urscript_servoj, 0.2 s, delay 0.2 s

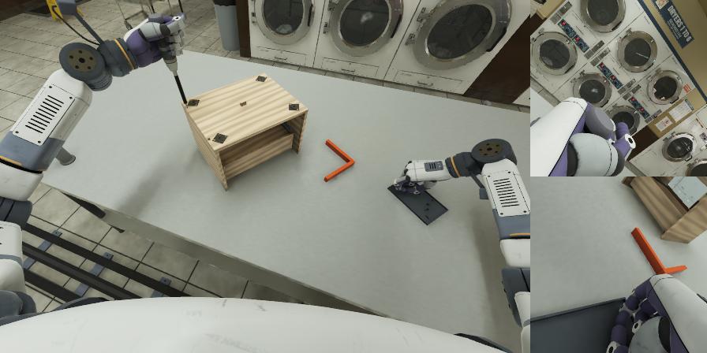R joints 28 44 -10 66 85 -92 -86, 526 -406 2, 1 7 -100, 20 98 7, 0, tips 18 40 105, 19 54 107, 7 44 64, -10 42 57, -22 41 51. L joints 46 54 -30 95 117 -29 41, 644 213 394, 14 -99 1, -99 -14 -7, 0, tips 35 -65 102, 20 -39 67, 6 -38 67, -9 -33 63, -22 -31 61. Torso joints 650. Base. Camera 123 6 591, 58 5 -81, 8 -100 0
servoj([0.4893, 0.7663, -0.1731, 1.1553, 1.4766, -1.6040, -1.4988]) # right
rq_move(255) # right
set_thumb([0.018, 0.040, 0.105]) # right
set_index([0.019, 0.054, 0.107]) # right
set_middle([0.007, 0.044, 0.064]) # right
set_ring([-0.010, 0.042, 0.057]) # right
set_little([-0.022, 0.041, 0.051]) # right
servoj([0.7990, 0.9343, -0.5178, 1.6568, 2.0388, -0.5048, 0.7155]) # left
rq_move(255) # left
set_thumb([0.035, -0.065, 0.102]) # left
set_index([0.020, -0.039, 0.067]) # left
set_middle([0.006, -0.038, 0.067]) # left
set_ring([-0.009, -0.033, 0.063]) # left
set_little([-0.022, -0.031, 0.061]) # left
set_torso([0.650])
set_base([0.000, 0.000, 0.0000])

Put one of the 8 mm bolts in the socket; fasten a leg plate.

servoj([0.4931, 0.7789, -0.1649, 1.1840, 1.4865, -1.6200, -1.4720]) # right
rq_move(254) # right
set_thumb([0.018, 0.043, 0.104]) # right
set_index([0.020, 0.051, 0.106]) # right
set_ring([-0.011, 0.042, 0.057]) # right
set_little([-0.021, 0.041, 0.052]) # right
servoj([0.7835, 0.9350, -0.5115, 1.6601, 2.0403, -0.5038, 0.7044]) # left
set_thumb([0.033, -0.069, 0.100]) # left
set_index([0.021, -0.046, 0.055]) # left
set_middle([0.005, -0.046, 0.057]) # left
set_ring([-0.010, -0.044, 0.053]) # left
set_little([-0.022, -0.041, 0.048]) # left
set_base([0.000, 0.000, -0.0001])
